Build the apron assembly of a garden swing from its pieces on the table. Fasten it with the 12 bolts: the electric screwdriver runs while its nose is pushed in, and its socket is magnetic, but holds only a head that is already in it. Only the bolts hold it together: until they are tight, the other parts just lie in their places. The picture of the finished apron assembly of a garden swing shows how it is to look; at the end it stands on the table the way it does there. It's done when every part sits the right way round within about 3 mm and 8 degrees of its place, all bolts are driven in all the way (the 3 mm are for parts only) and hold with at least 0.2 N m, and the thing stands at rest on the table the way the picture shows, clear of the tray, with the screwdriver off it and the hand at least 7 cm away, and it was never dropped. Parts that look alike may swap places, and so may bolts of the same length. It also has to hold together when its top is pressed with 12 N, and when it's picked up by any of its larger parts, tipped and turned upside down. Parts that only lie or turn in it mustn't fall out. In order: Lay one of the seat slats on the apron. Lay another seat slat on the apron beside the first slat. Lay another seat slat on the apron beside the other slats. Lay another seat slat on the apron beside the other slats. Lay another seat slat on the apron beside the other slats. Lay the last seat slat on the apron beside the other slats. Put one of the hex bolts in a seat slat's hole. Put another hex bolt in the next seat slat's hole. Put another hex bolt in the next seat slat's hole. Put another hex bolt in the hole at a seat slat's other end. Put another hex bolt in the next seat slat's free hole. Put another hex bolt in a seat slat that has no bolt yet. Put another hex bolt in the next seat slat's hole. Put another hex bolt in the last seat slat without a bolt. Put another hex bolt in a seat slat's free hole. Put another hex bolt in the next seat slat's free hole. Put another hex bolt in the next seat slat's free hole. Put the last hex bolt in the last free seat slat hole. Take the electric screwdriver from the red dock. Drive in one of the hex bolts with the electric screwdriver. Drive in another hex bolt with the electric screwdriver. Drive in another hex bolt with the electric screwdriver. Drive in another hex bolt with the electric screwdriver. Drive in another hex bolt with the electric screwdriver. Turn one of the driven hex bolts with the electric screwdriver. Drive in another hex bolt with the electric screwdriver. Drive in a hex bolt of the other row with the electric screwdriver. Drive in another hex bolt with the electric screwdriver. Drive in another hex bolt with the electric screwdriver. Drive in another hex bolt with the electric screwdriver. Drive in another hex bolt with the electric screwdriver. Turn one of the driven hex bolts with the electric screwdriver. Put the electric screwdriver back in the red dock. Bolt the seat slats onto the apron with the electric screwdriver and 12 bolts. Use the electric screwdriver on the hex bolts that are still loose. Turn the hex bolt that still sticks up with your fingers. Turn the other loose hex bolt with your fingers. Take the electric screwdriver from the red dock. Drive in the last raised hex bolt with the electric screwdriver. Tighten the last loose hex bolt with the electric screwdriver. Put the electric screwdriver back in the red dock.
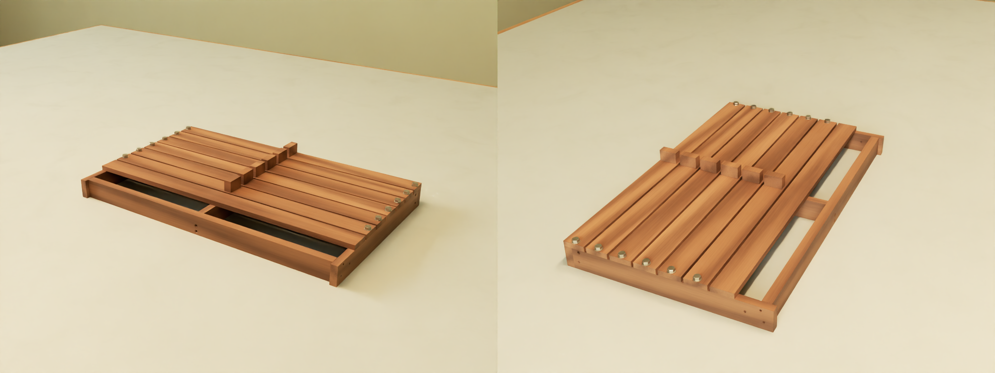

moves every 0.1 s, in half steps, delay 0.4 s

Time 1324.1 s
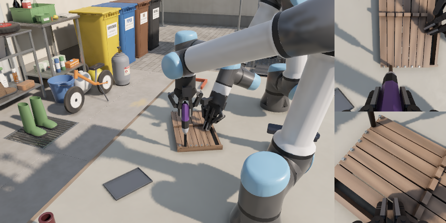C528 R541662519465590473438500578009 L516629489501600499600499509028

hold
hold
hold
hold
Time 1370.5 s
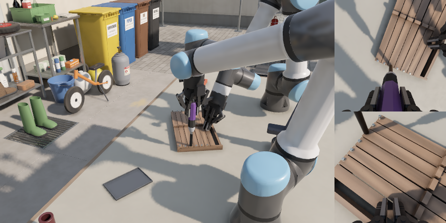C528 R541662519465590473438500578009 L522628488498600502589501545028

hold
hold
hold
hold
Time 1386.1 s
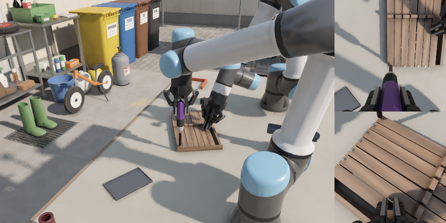C528 R541662519465590473438500578009 L511626488498600501600502509028

hold
L499502498
hold
hold
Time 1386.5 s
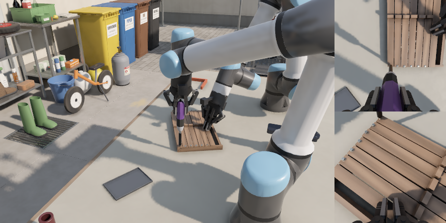C528 R541662519465590473438500578009 L511626488498600502600501509028

hold
hold
hold
hold
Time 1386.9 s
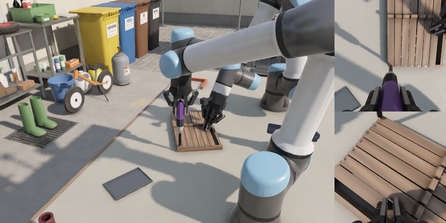C528 R541662519465590473438500578009 L511627487498600501600502509028

hold
hold
hold
hold
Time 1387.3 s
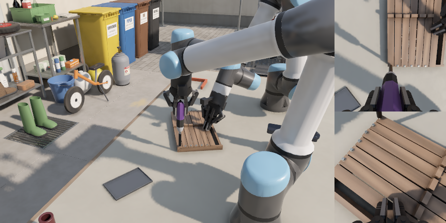C528 R541662519465590473438500578009 L511627487498600501600502509028

hold
hold
hold
hold
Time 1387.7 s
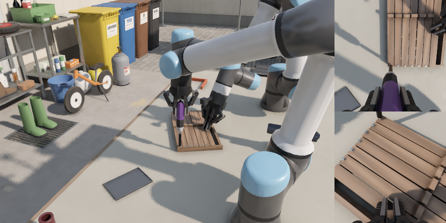C528 R541662519465590473438500578009 L511627488498600501600502509028

hold
hold
hold
hold
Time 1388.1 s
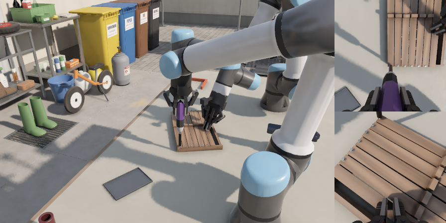C528 R541662519465590473438500578009 L511627488498600501600502509028

hold
hold
hold
hold
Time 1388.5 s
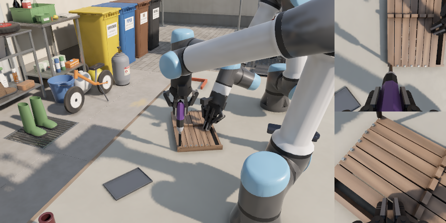C528 R541662519465590473438500578009 L511627488498600501600502509028

hold
hold
L500500500
L500506500
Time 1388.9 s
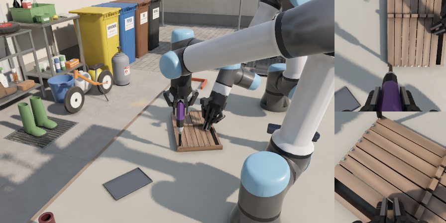C528 R541662519465590473438500578009 L511627488498600501600502509028

L500510500
L500514500
hold
hold
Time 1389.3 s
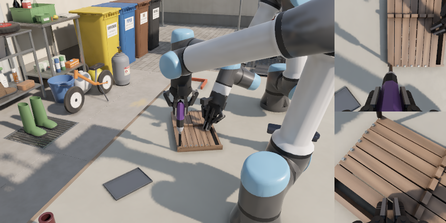C528 R541662519465590473438500578009 L511627488498600501600502509028

L501510497
L501512497
L500512500
L500512500
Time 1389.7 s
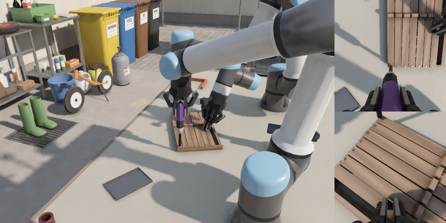C528 R541662519465590473438500578009 L511628488498600501600501509028

hold
L501514497
hold
hold
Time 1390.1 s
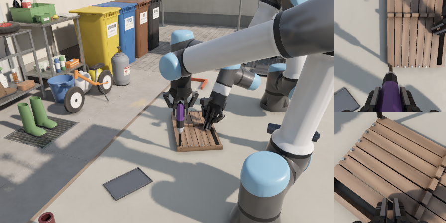C528 R541662519465590473438500578009 L511628488499600501600501509028

hold
hold
hold
hold
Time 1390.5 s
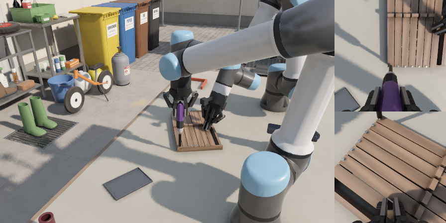C528 R541662519465590473438500578009 L511628488499600501600501509028

hold
L502514499
hold
hold
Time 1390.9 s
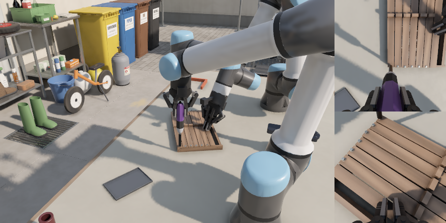C528 R541662519465590473438500578009 L511628488499600501600501509028

hold
hold
hold
hold
